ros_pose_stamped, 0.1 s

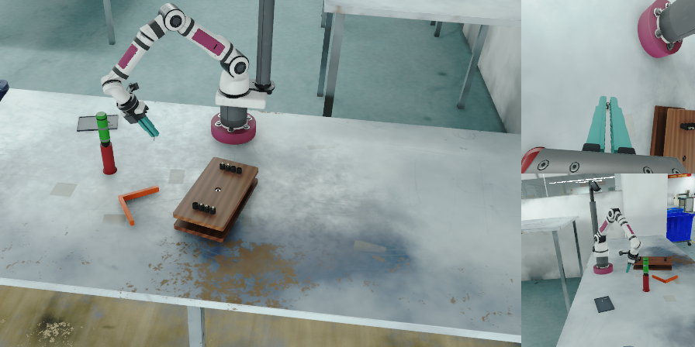R 194 -251 96, -25 42 -87, 17 91 38, 6. Camera 1758 244 1191, -79 -6 -62, -11 99 4
pose: {position: {x: 0.1939, y: -0.2506, z: 0.0960}, orientation: {x: -0.060, y: -0.966, z: -0.207, w: 0.141}}
gripper: {position: 0.0060}

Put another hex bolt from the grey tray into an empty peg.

pose: {position: {x: 0.2351, y: -0.2113, z: 0.1063}, orientation: {x: -0.167, y: -0.939, z: -0.248, w: 0.171}}
gripper: {position: 0.0000}
